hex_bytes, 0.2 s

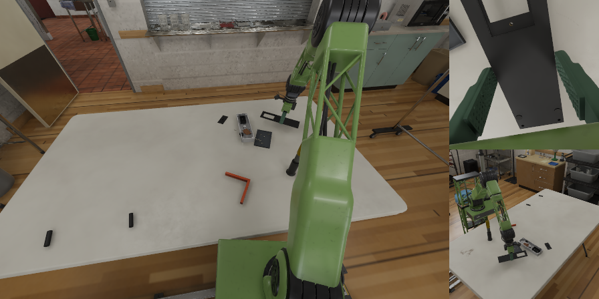R 374 681 880, -4 100 2, 42 0 91, 70. Base. Head 2 48. Camera 747, 0 74 67, 100 0 0

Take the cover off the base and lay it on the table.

6BD8F7808802814650616800800800800800
